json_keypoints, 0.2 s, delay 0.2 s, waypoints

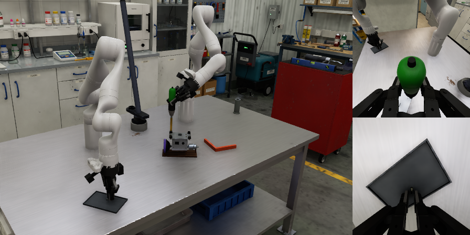R 541 -500 29, 0 1 -100, -99 10 0, 12. L 345 -28 285, -21 -80 -56, -97 25 1, 34. Camera 1560 -1043 804, -71 61 -36, 64 77 4
{"right": {"points": [541.8, -501.0, 149.5, 557.2, -501.8, 29.4, 525.7, -498.7, 29.5]}, "left": {"points": [370.1, 68.2, 351.7, 318.7, -21.3, 284.9, 371.0, -34.7, 284.4]}}

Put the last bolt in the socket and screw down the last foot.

{"right": {"points": [541.9, -501.2, 148.0, 555.5, -501.9, 27.9, 527.3, -499.0, 28.0]}, "left": {"points": [372.7, 69.2, 352.2, 337.7, -24.9, 285.7, 357.4, -30.0, 285.6]}}
